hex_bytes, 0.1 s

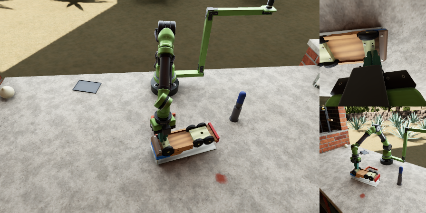R 18 817 607, 0 100 0, -92 0 -38, 6. Camera 1685, 0 71 70, 100 -1 0

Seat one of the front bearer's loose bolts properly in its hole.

80280A7FE8037FD8DBFFF
